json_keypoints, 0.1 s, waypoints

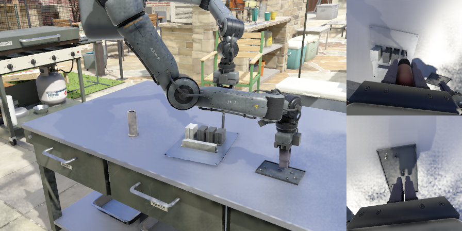R 564 -188 37, 4 -3 -100, 54 84 0, 10. L 391 92 173, -4 -7 -100, 91 -42 0, 34. Base. Camera 212 -1180 601, -2 93 -36, 100 1 -3
{"right": {"points": [559.1, -184.8, 157.2, 555.6, -200.7, 37.3, 571.7, -175.4, 37.2]}, "left": {"points": [396.2, 100.8, 292.4, 416.0, 80.5, 172.7, 366.9, 103.3, 173.0]}, "base": [0.0, 0.0, 0.000]}

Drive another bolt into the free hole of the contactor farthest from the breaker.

{"right": {"points": [559.4, -184.3, 158.1, 555.9, -200.3, 38.3, 572.0, -175.0, 38.2]}, "left": {"points": [401.4, 108.7, 293.6, 409.2, 90.4, 174.3, 381.8, 103.0, 174.4]}, "base": [0.2, -0.1, 0.001]}
